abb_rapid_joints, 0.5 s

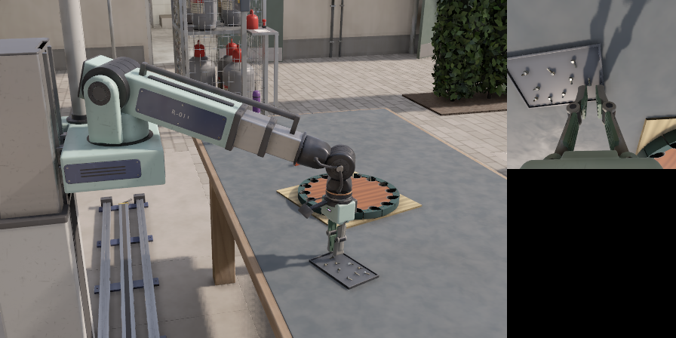R joints 23 73 57 57 0 -73 142, 555 -216 31, 0 0 -100, -25 97 0, 13. Torso joints 695. Base. Camera 83 -1375 728, 21 91 -37, 97 -22 -1
MoveAbsJ [23.2,73.1,57.4,57.3,0.3,-73.3,142.5], vmax, fine, tool0;
g_MoveTo 13.0;
Set_torso [695.0];
Set_base [0.0,0.0,0.0];

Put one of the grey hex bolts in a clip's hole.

MoveAbsJ [23.3,72.4,58.5,58.5,0.2,-72.5,139.7], vmax, fine, tool0;
Set_base [0.0,0.2,0.0];
